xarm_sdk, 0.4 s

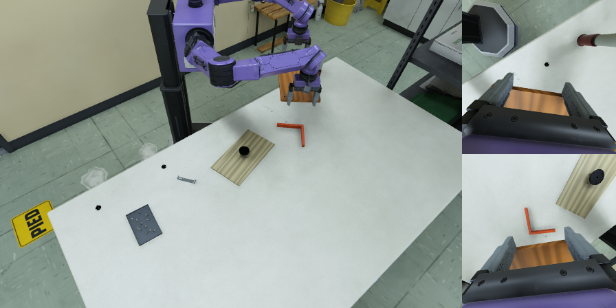R 498 -424 263, 0 -2 -100, -100 5 0, 94. L 519 -87 264, 0 2 -100, 100 -5 0, 94. Base. Camera 185 -1326 1088, 1 61 -79, 100 -2 0
right.set_servo_cartesian([498.1, -423.8, 262.7, 180.0, -1.1, -92.9])
right.set_gripper_position(850)
left.set_servo_cartesian([518.6, -86.9, 264.0, -180.0, -1.3, 87.0])
left.set_gripper_position(850)
base.move(0.0, 0.0, 0.0)

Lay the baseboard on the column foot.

right.set_servo_cartesian([493.0, -421.6, 265.4, 180.0, 0.0, -93.1])
left.set_servo_cartesian([514.9, -98.3, 266.0, -179.9, -0.1, 87.0])
base.move(-0.5, 0.1, -14.6)
